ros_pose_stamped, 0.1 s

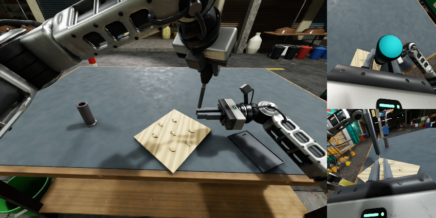R 461 -106 110, 0 100 -6, 100 0 0, 12. L 466 -102 263, 58 -41 -71, -57 -82 0, 34. Base. Camera 127 4 381, 79 4 -61, 5 -100 0
right_pose: {position: {x: 0.4614, y: -0.1060, z: 0.1096}, orientation: {x: -0.515, y: -0.516, z: -0.484, w: 0.485}}
right_gripper: {position: 0.0118}
left_pose: {position: {x: 0.4660, y: -0.1015, z: 0.2629}, orientation: {x: 0.881, y: -0.278, z: 0.365, w: 0.116}}
left_gripper: {position: 0.0345}
base: {forward: 0.0000, left: 0.0000, turn_left: 0.000}

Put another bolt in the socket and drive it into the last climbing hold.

right_pose: {position: {x: 0.4609, y: -0.1151, z: 0.1116}, orientation: {x: -0.515, y: -0.515, z: -0.485, w: 0.484}}
left_pose: {position: {x: 0.4660, y: -0.1015, z: 0.2682}, orientation: {x: 0.881, y: -0.277, z: 0.366, w: 0.117}}
left_gripper: {position: 0.0000}
base: {forward: -0.0001, left: 0.0000, turn_left: 0.000}
